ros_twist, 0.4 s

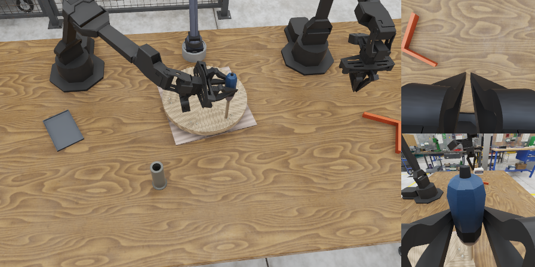R 398 71 1000, -7 94 -34, 100 8 2, 31. L 400 469 957, 10 0 -100, -1 -100 -1, 6. Camera 1031 -111 1744, -54 8 -84, 11 99 2

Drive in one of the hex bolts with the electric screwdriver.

right_twist: {linear: {x: -0.056, y: 0.043, z: -0.050}, angular: {x: -0.01, y: 0.00, z: 0.05}}
right_gripper: {position: 0.021}
left_twist: {linear: {x: 0.000, y: 0.000, z: 0.000}, angular: {x: 0.00, y: 0.00, z: 0.00}}
left_gripper: {position: 0.006}
